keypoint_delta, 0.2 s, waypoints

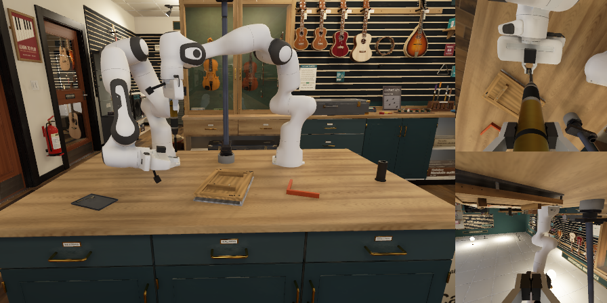R -231 324 1069, 92 17 35, -36 0 93, 2. L -225 98 1079, -2 100 0, -43 0 90, 31. Camera 463, 0 26 97, 100 1 0

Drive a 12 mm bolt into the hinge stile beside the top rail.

R500500500498500504501500496 L503505496513500472487500528
